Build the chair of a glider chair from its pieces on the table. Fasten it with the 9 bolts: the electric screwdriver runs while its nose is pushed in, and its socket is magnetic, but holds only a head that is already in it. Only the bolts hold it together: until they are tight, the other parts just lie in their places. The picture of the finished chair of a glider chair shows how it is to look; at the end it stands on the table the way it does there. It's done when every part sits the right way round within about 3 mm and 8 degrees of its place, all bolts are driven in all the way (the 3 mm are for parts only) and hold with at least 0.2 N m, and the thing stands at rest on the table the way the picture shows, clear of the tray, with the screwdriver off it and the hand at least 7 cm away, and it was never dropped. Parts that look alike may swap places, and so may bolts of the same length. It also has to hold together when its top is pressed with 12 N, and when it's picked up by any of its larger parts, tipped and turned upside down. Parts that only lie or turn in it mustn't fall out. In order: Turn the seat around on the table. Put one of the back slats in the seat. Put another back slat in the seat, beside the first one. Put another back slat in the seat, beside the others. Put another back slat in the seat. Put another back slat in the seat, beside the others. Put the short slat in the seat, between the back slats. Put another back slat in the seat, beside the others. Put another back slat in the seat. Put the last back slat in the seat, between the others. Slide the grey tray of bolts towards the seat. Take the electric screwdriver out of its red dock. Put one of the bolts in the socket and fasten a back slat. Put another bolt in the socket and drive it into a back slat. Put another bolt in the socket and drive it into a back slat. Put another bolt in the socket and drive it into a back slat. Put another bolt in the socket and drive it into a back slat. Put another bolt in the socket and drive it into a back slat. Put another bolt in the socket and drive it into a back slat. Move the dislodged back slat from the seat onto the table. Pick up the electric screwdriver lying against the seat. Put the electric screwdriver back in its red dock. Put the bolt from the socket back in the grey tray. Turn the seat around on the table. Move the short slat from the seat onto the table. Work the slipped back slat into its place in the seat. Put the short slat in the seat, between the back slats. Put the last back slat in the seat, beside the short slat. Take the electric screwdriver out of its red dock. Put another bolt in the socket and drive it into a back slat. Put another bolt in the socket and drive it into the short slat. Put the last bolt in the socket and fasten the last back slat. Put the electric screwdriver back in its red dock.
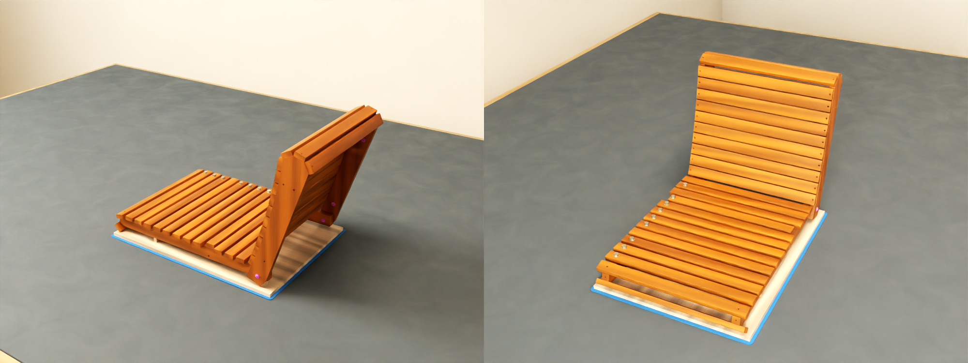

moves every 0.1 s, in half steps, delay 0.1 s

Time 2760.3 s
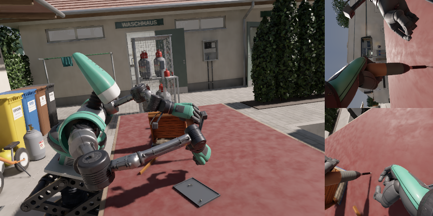C513 R525602467457543579580558511005t518533606i518561608m506544574r490541566l479539560e445580403 L536579496562562548429519567000t518452620i521444624m506456624r489455620l473451609e466550572

hold
Rt500499501i500501500
R501492506504500491500t500493501i499507500 Ll500499500
R503484514508500477500t499489501i498512500 Ll500499500
R502476518512502467500t497484501i497516500
R503476521513502465500t498487504i498514504
R504476519513502465500t499490504 Ll500501500
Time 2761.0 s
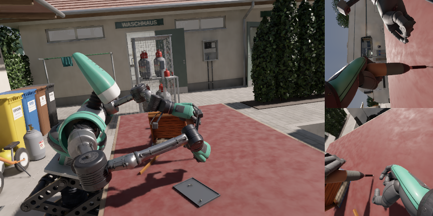C513 R526599469463545581587547514021t517522607i517573608m506544574r490541566l479539560e442579402 L536579496562562548429519567000t518452620i521444624m506456624r489455620l473451609e466550572

R506476520511502464500
R506476520512502463500
R503476521514502464500 Ll500499500
R503478521514500464500 Ll500499500
